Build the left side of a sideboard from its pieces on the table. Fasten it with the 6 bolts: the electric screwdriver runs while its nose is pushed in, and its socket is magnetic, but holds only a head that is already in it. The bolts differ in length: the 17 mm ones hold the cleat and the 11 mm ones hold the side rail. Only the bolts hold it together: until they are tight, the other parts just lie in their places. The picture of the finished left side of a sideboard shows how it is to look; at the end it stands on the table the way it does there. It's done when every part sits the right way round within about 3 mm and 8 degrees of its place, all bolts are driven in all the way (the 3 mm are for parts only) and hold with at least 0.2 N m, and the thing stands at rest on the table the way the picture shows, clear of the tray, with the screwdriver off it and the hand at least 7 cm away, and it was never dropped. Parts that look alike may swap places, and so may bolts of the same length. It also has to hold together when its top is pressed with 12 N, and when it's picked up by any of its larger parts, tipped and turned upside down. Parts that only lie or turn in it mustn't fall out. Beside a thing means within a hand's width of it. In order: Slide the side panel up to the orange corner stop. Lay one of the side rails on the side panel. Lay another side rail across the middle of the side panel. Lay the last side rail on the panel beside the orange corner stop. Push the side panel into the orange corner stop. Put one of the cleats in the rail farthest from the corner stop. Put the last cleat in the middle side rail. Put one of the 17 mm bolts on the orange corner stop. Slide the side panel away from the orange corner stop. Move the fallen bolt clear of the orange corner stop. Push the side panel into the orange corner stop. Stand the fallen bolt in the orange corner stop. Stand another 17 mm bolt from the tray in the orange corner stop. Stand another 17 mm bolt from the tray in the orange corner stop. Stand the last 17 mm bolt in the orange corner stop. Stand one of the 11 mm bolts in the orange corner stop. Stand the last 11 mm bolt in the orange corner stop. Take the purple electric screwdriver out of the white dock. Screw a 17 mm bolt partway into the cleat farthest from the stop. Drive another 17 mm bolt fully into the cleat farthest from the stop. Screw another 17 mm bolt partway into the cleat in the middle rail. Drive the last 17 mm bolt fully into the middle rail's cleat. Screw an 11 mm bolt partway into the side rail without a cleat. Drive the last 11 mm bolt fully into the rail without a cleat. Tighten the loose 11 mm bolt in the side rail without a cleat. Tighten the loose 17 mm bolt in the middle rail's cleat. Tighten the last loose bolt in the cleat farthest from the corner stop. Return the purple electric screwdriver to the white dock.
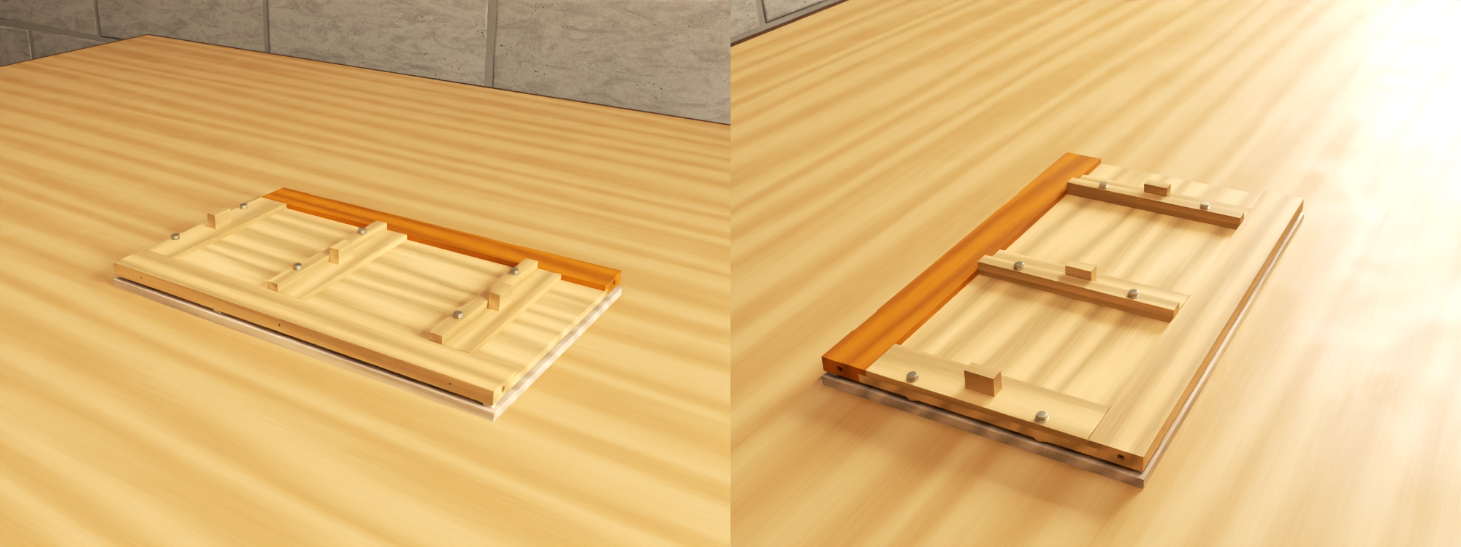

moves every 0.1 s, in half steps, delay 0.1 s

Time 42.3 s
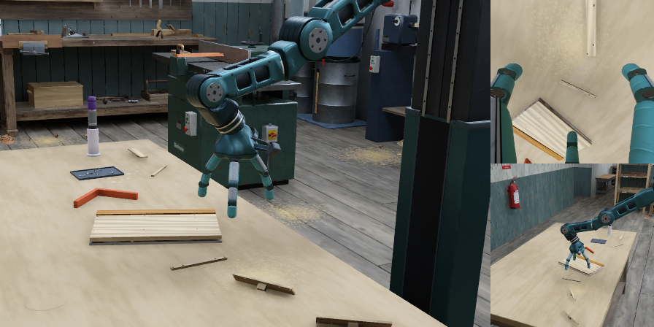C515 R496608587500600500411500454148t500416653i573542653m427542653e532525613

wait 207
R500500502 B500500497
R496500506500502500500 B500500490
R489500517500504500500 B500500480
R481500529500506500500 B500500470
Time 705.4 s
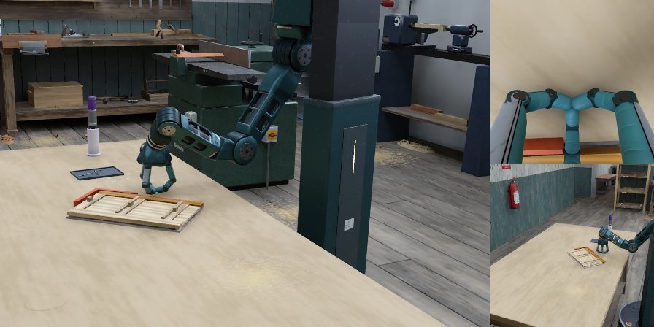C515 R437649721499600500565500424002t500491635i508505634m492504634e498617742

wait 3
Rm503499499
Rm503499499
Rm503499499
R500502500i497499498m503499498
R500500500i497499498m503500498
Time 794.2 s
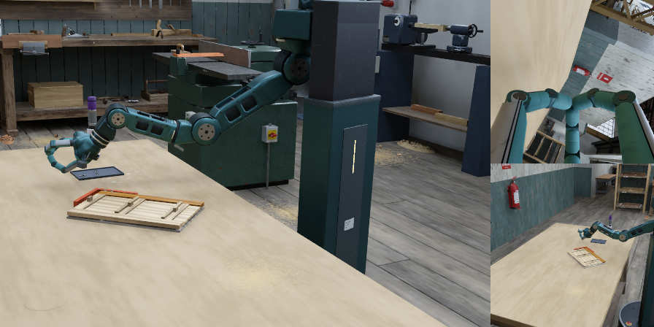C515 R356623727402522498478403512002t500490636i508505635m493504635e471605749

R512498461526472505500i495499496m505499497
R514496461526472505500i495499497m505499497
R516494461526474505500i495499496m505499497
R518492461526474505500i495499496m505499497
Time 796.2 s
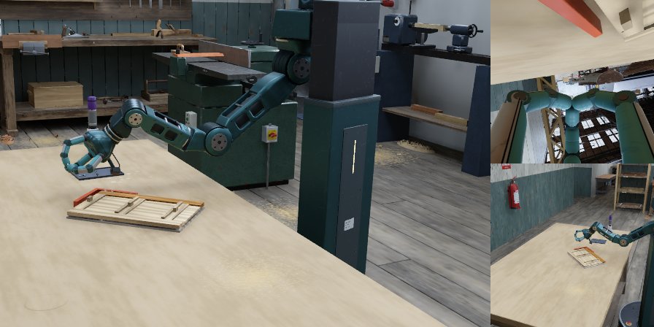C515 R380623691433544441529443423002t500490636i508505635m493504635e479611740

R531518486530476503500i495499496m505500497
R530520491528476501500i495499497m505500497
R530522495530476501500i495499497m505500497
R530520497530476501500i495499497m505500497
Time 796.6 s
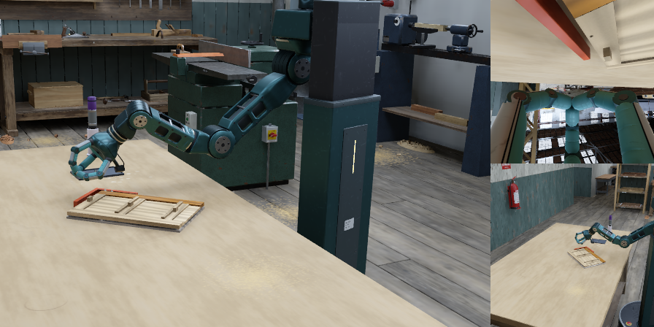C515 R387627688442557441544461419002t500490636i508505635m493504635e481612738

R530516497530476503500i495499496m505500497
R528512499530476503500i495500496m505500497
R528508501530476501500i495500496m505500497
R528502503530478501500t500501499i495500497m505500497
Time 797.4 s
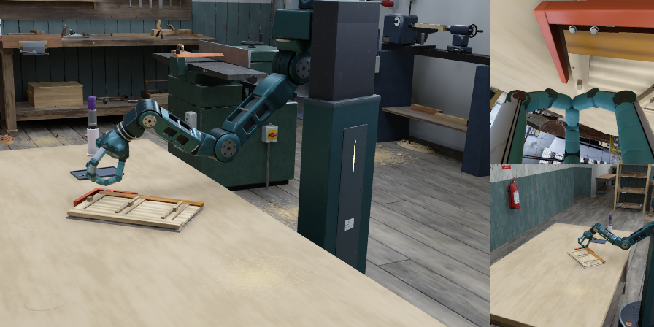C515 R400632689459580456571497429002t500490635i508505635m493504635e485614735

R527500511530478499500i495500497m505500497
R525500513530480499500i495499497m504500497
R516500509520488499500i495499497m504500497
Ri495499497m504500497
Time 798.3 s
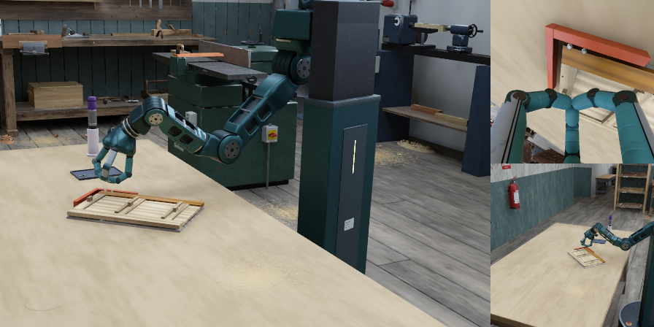C515 R406632692466590471582513444002t500490635i508505635m493504635e487614733

R519500513526484499500i495499497m505500497
R523500519532480498500i495499497m505500497
R523502519532480498500i495499497m505500497
R521502519528482499500i494499497m505500497
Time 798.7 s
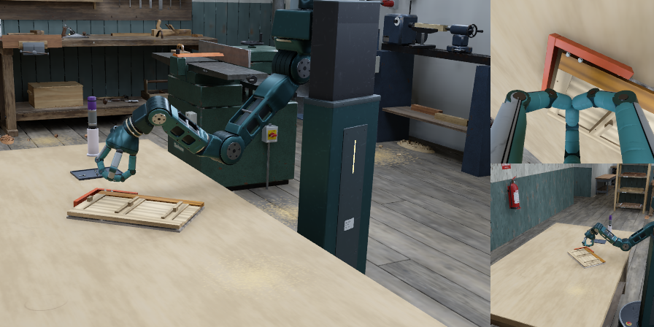C515 R410633695469594484588522457002t500490635i508505635m493504635e488615732

R517502517524484499500i494499497m505500497
R513502513518488499500i495499496m505500497
R508502508512494499500i495499496m505500497
R504500502506498500500i495499496m505500497
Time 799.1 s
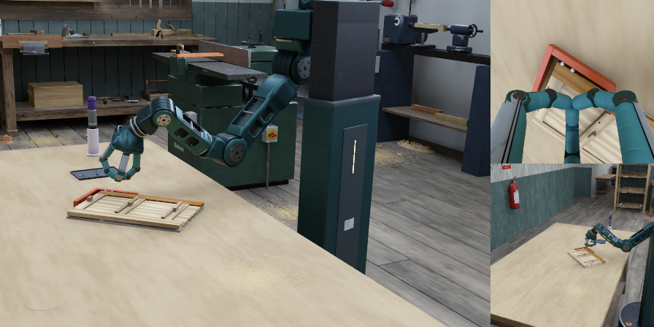C515 R413633699471596496592527470002t500490635i508505635m493504635e490616732

R502500500i495499496m505500497
R500500500i495499496m505500497
Ri495499497m505500497
Ri495499497m505500497
Ri494499497m505500497
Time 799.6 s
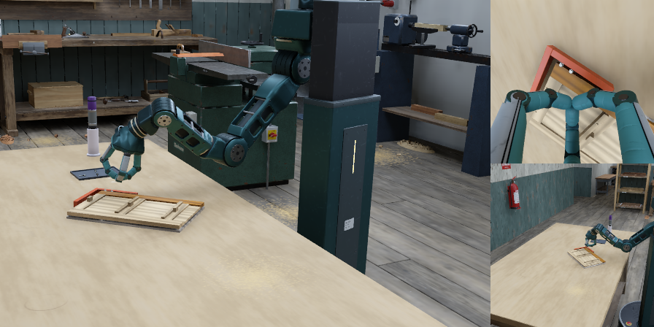C515 R413633699471596497592527471002t500490635i508505635m493504635e491616731

Ri494499496m505500497
Ri494499496m505500497
Ri495499496m505500497
Ri495499496m505500497
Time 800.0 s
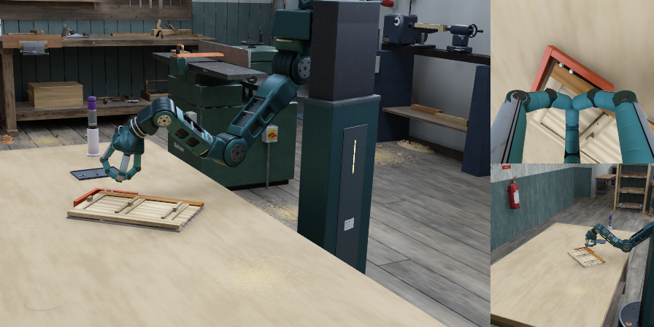C515 R413633699471596497592527471002t500490635i508505635m493504635e490616731

Ri495499496m505500497
Ri494499496m505500497
Ri494499496m505500497
Ri494499496m505500497
Ri495499497m505500497
Ri495499497m505500497
Ri494499496m505500497
Ri494499496m505500497
Ri494499496m505500497
Ri494499496m505500497
Ri494499496m505500497
Ri494499496m505500497
Ri494499496m505500497
Ri494499496m505500497
Ri494499496m505500497
Ri494499496m505500497
Ri494499496m505500497
Ri494499496m505500497
Ri494499496m505500497
Ri494499496m505500497
Ri494499496m505500497
Ri494499496m505500497
Ri494499496m505500497
Ri494499496m505500497
Ri494499496m505500497
Ri494499496m505500497
Ri494499496m505500497
Ri494499496m505500497
Ri494499496m505500497
R498506506i494499496m505500497
R497516516i494499496m505500497
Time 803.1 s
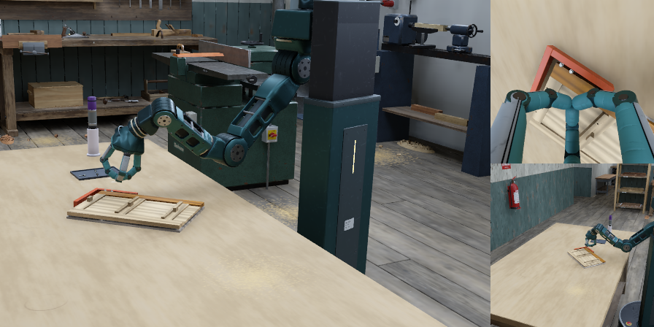C515 R413633699471596497592527471002t500490635i508505635m493504635e490616731

R493528524i494499496m505500497
R491534528i494499496m505500497
R493534522i494499496m505500497
R498528510500498502500i494499496m505500497
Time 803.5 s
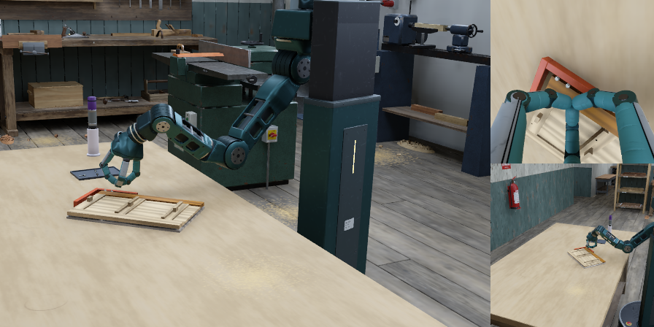C515 R412639704471596497592527471002t500490635i508505635m493504635e491619735

R500518502i494499496m505500497
R500510500i494499496m505500497
Ri494499496m505500497
R500502502i494499496m505500497
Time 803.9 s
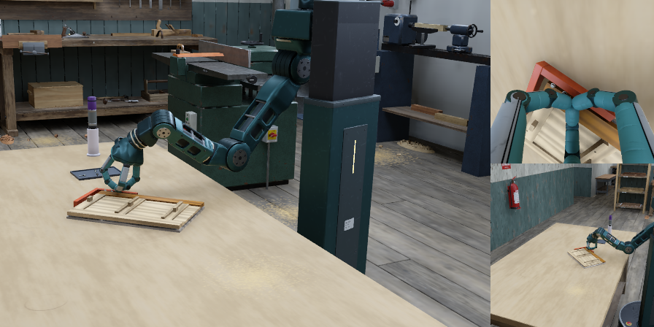C515 R412643705470595497592528472002t500490635i508505635m493504635e493621737

Ri494499496m505500497
Ri494499496m505500497
Ri494499496m505500497
Ri494499496m505500497
Ri494499496m505500497
Ri495499496m504500497
Rt500501500i497500498m502500499
Rt500499500i501500500m499500500
hold
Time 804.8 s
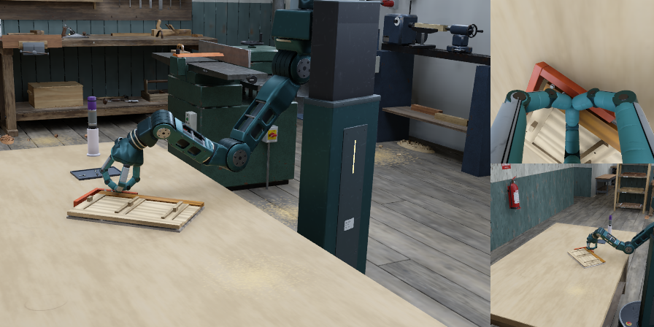C515 R412643705470595497592528472002t500490636i508505635m493504635e493621737

Rt500498500i502501500m498501500
Rt500497500i502501500m498501500
Ri503502501m496502501
Rt500497500
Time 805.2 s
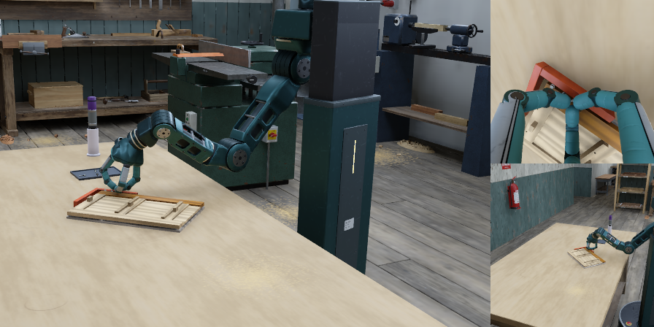C515 R412643705470595497592528472006t500487636i510506635m491505635e493621737

Ri502501501m497502501
Rt500499501
Ri501501501
R500494498
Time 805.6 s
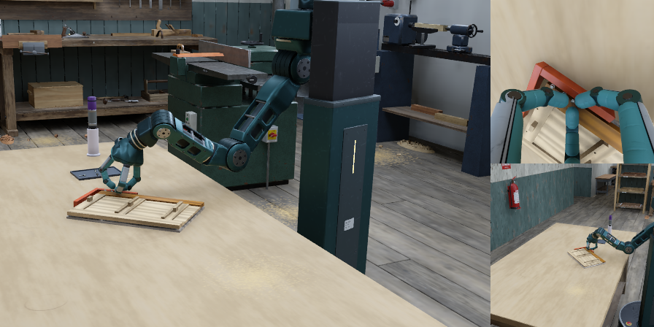C515 R412643705470595497592528472012t500485636i512507636m488507636e493621737

R502486496
R504474490t500498500i502501500m498501500
R505462480t500499500i501500500m499500500
R505460474t500498500i502501500m498501500
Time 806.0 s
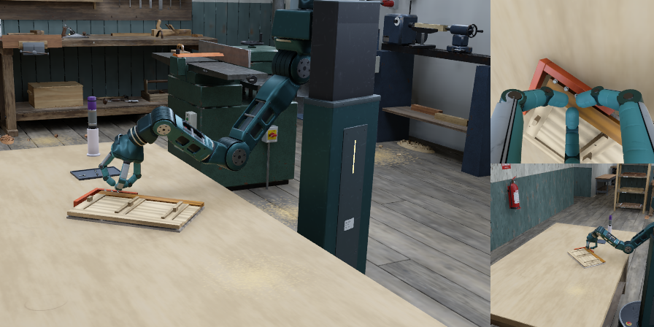C515 R412639703470595497592528472014t500484637i513508636m487508636e492620736

R505468476
R503480486
hold
hold
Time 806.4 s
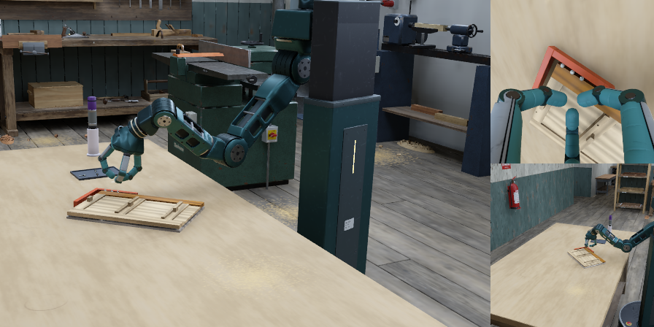C515 R413633699470595497592528472017t500483637i514508636m485508636e491617732

hold
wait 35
R500494500
R500484500
R500466498
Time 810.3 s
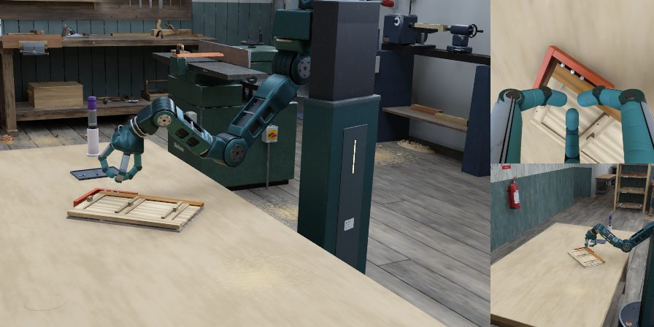C515 R413632699470595497592528472017t500483637i515508636m485508636e490616732

R500446498
R500432500
R500428500
R500438500
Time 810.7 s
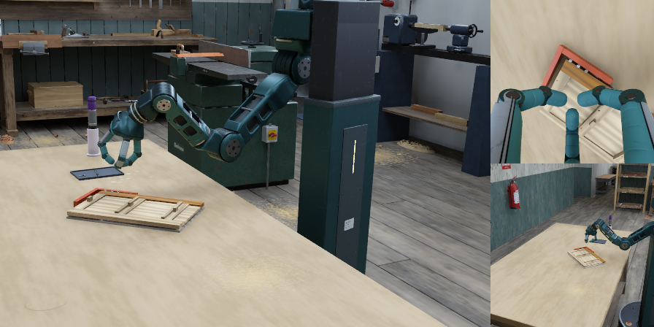C515 R413621699470595497592528472017t500483637i515508636m485508636e488612729

R502458500
R502478500
R500490500
hold
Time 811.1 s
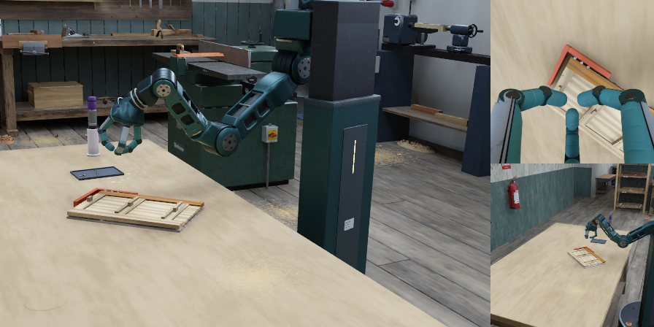C515 R413613699470595497592528472017t500483637i515508636m485508636e485607727

hold
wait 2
R500500502 B500500496
R497500512500504500500 B500500484
R488500535500508500500 B500500467
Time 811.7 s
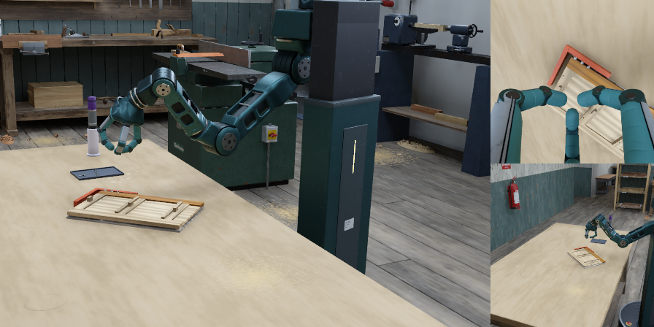C515 R413613699470595497592528472017t500483637i515508636m485508636e484607727

R479500559500512500500 B500500450
R479500571500514500500 B500500439
R487500565500512500500 B500500434
R494500542500508500500 B500500437
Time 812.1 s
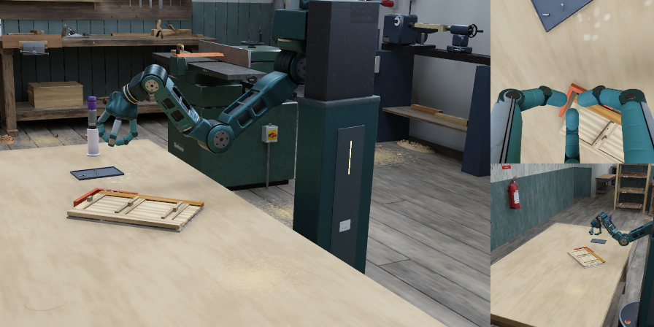C515 R404613728470595504584528454017t500483637i515508636m485508636e479608740

R499498512500502500500 B500500446
R501498480500496500500 B500500460
R502500452500492500500 B500500478
R503500432500488500500 B504500494
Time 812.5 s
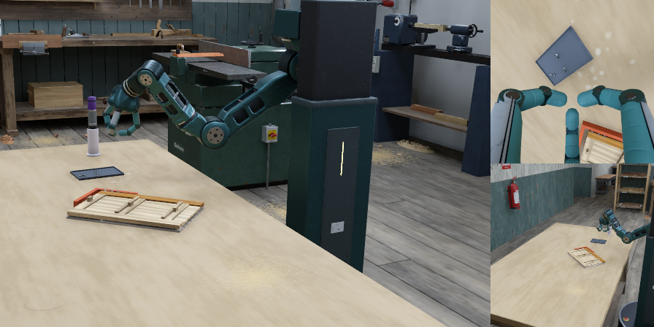C515 R402613756472595508574528439017t500483637i515508636m485508636e477608754

R502500428500486500500 B514500501
R501500446500488500500 B528500502
R499502476 B541500501
R498502496 B552500501
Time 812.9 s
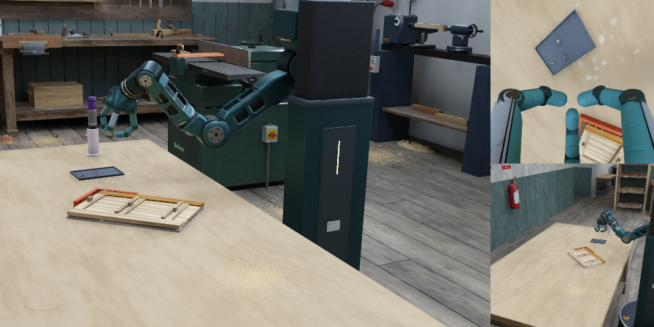C515 R400613749471595507579528445017t500483637i515508636m485509636e476607754

B560500500
B563500500
B563500500
B560500500
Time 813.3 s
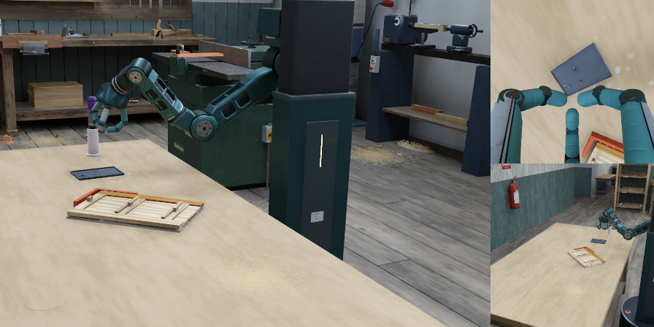C515 R389613769471595506579528445017t500483637i515508636m485508636e465607774

B554500500
B544500500
B532500500
B517500500
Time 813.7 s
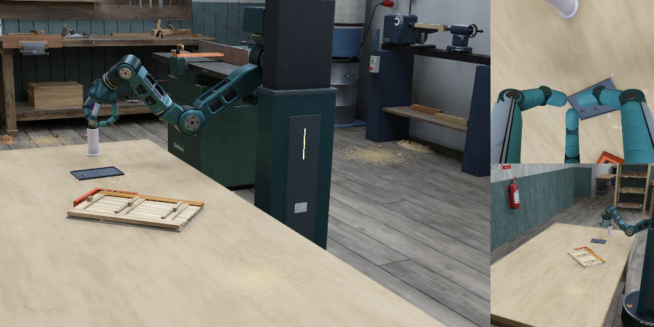C515 R378613790471596506579527445017t500483637i515508636m485508636e455607794

B505500502
R503498488502498500500 B500500509
R505498476502496500500 B499500520
R504500464500492500500 B500500531
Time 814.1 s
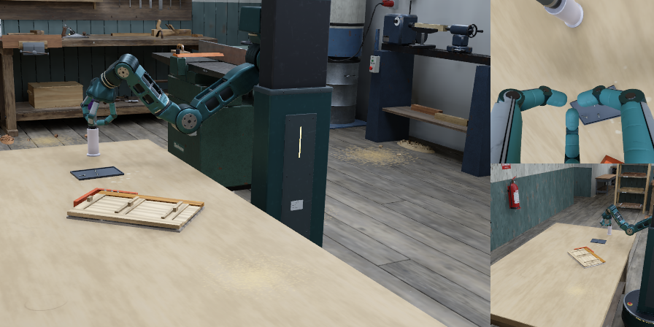C515 R377613792471596506580527446017t500483637i515508636m485508636e453607798

R506500456500490500500 B500500541
R508500452500490500500 B500500550
R512498453500492500500 B500500558
R514498455500492500500 B500500566
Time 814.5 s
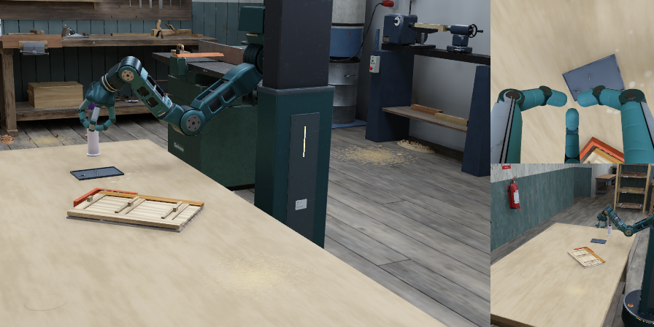C515 R382613767471596501588527461017t500483637i515508636m485508636e456606786

R514500463500492502500 B500500572
R513500469500494502500 B500500576
R513500475500494500500 B500500580
R513498479 B500500583
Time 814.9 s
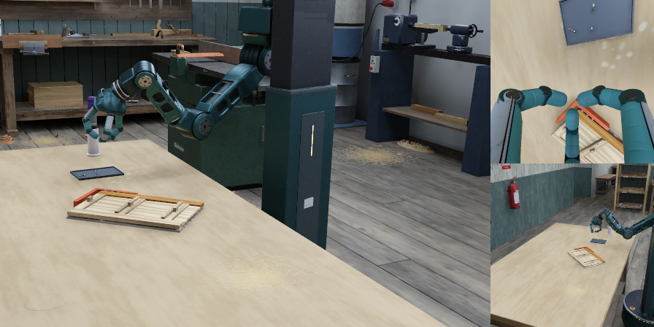C515 R397613730471595494595528485017t500483637i515508636m485508636e465606768

R511500485500496500500 B500500584
R508500492 B500500583
R502500500 B500500581
R498500504 B500500578
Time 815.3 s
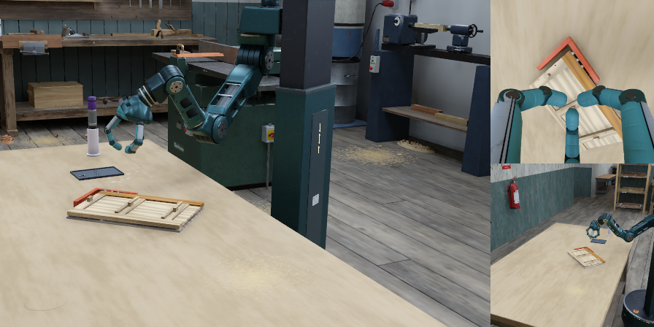C515 R422613698474595486595528511017t500483637i515508636m485508636e477605753

R492500508500502498500 B500500574
R485500511500504498500 B500500567
R479500515498506500500 B500500560
R473500517498506500500 B500500552
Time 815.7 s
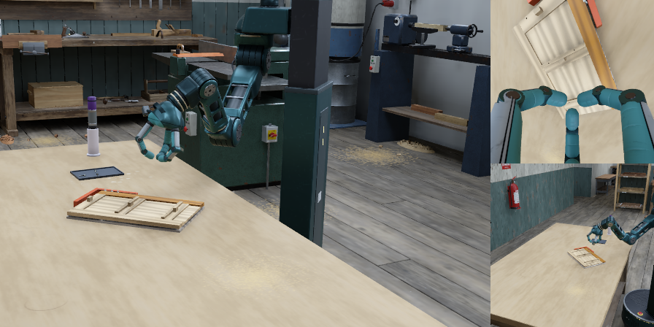C515 R446613679478596481591527530017t500483637i515508636m485508636e489605744

R469500520500506500500 B500500543
R465498522500508500500 B500500533
R461500524500508500500 B500500523
R457500524500510500500 B500500512
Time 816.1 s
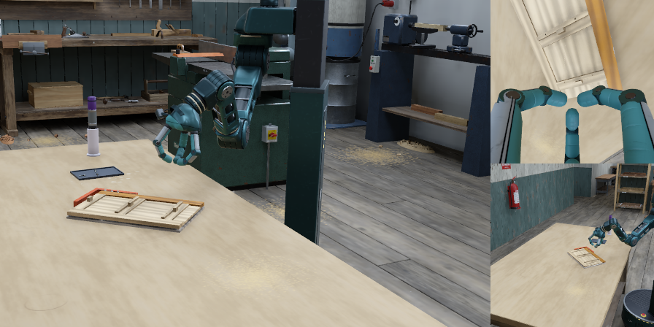C515 R457613673479595479589528537017t500483637i515508636m485508636e494606741

R455500524500510500500
R461498522500508500500
R473500517500506500500
R485500511
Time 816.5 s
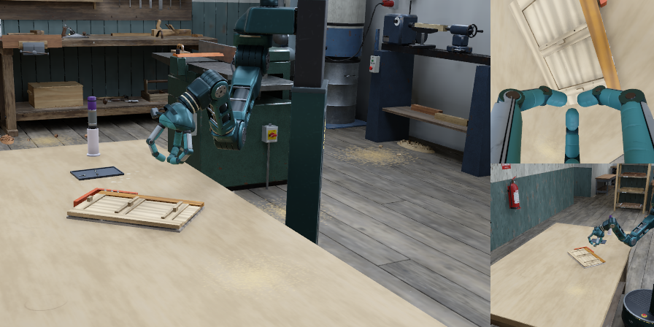C515 R451613676478596480590528533017t500483637i515508636m485508636e491607741

hold
hold
hold
hold
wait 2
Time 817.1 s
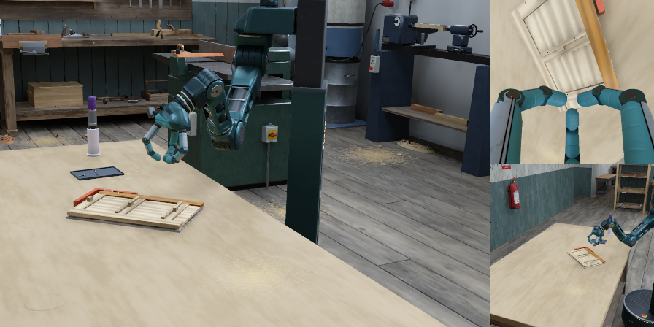C515 R449613677478595480591528532017t500483637i515508636m485508636e490607742

hold
R496500502
R486502505500504498500
R472506509500510496500
R453512516502518494500
R433516525502524492500
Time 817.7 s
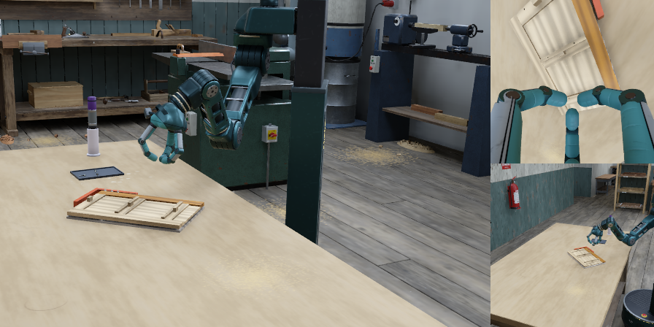C515 R445614679479596481593526528017t500483637i515508636m485508636e488607742

R420518534502528490500
R412520542502532490500
R410520548504534490500
R412520550504534490500
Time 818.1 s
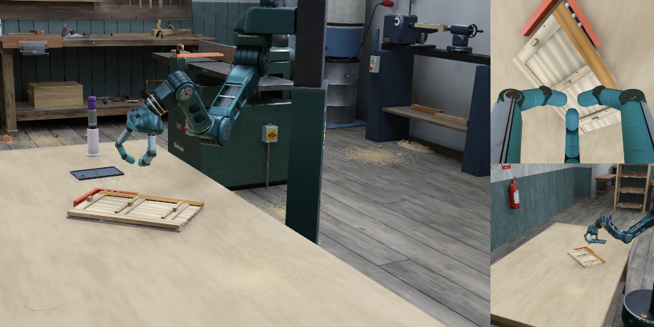C515 R428618686483598487598518507017t500483637i515508636m485508636e479604744

R417520554502534492500
R419522560502534492500
R421522564502534492500
R423522566502534492500
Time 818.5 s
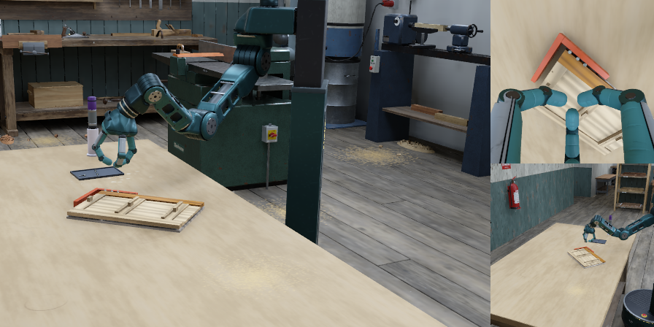C515 R410623698487599492598512483017t500483637i515508636m485508636e468601747

R427522570502534492500
R429520572500534492500
R434520577500534494500
R436520581502534494500
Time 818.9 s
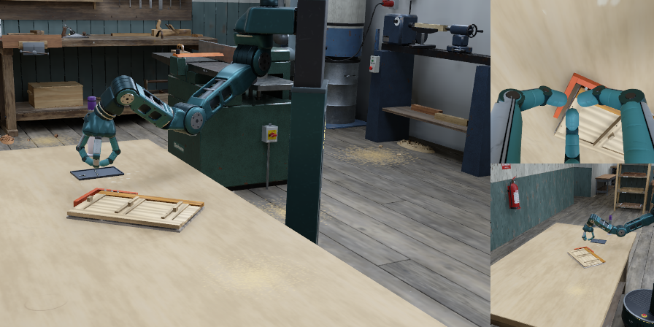C515 R395627713492600495591506459017t500483637i515508636m485508636e458598753

R440520583502536494500
R444520583502536494500
R448520587502534494500
R454518586502532494500
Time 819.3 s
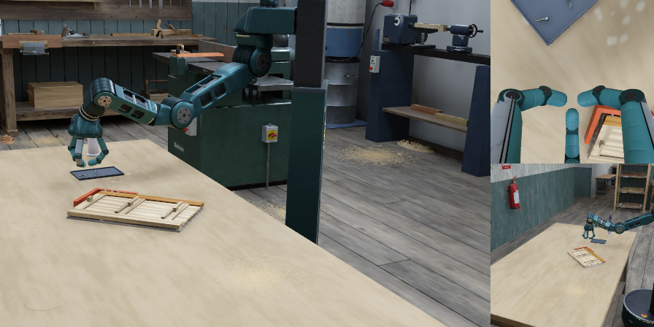C515 R383632730496600498578502438017t500483637i515508636m485508636e449595760

R462516580502530494500
R471514567502526496500
R480510547502518498500
R487506527500510500500
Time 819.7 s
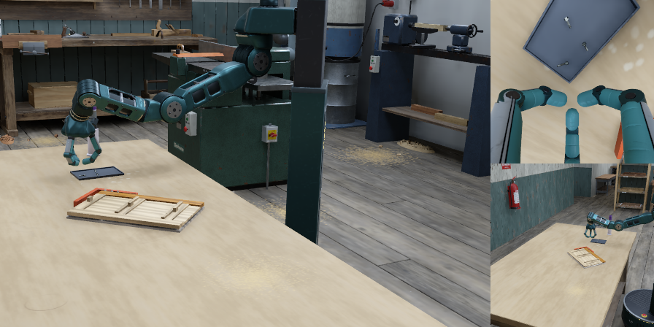C515 R375635746500600499564500423017t500483637i515508636m485508636e442592767

R493502512500504500500
R498500504
hold
hold
hold
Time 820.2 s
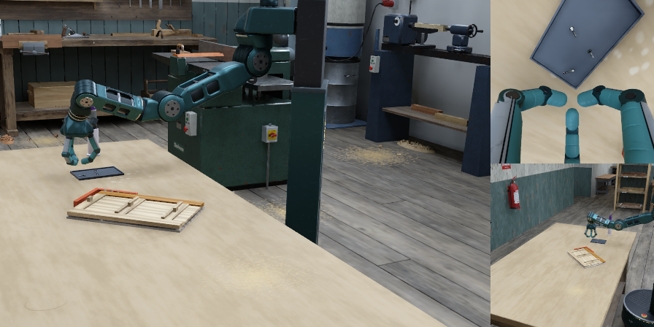C515 R374636749500600499562500421017t500483637i515508636m485508636e440591769

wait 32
R502506504
R505514512
R509528524
R512540533
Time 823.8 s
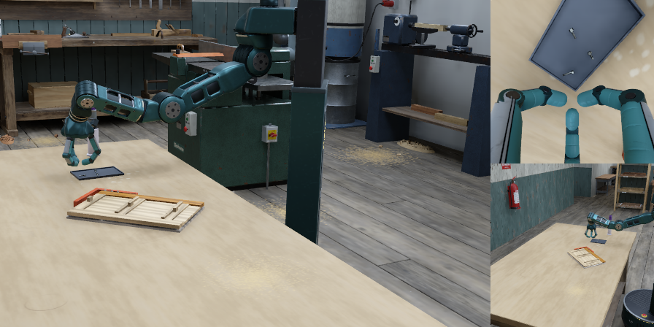C515 R374637749500600499562500421017t500483637i515508636m485508636e441593769

R512544531
R507538520
R504530508502500500500
R502520502
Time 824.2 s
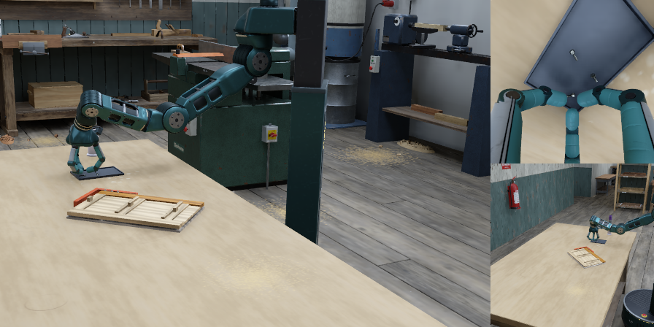C515 R376645755500600499562500421017t500483637i515508636m485508636e444602773

R500512500
hold
Rm499500501
Rt500503500i498499500m501499501
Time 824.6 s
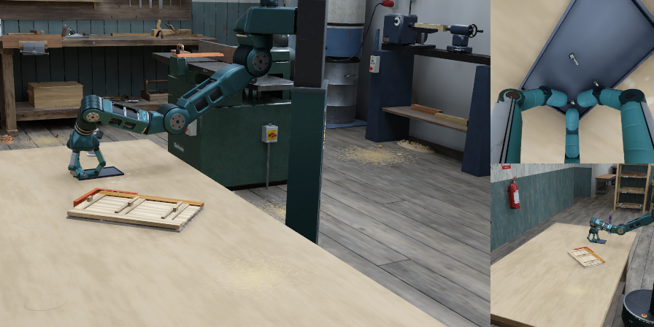C515 R377648755500600500562500421017t500483637i515508636m486508635e444603774

Rt500504500i496498500m503498501
R500504500t500502500i499499500m501499501
Rt500502498i497498498m502499499
Rt500504497i495497496m504498497
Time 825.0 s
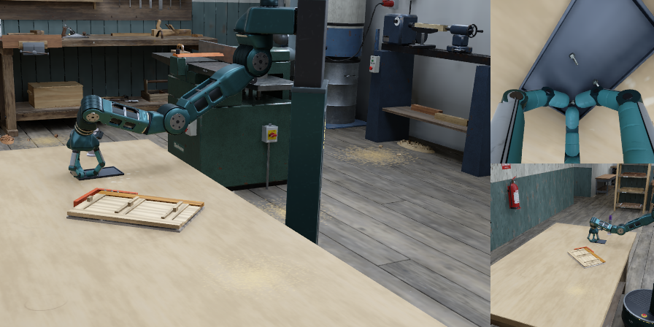C515 R377648755499600500562500421011t500486637i512507636m488507636e444603774

Ri495497497
Rt500503499
Rm502499500
Rt500501500i499499500
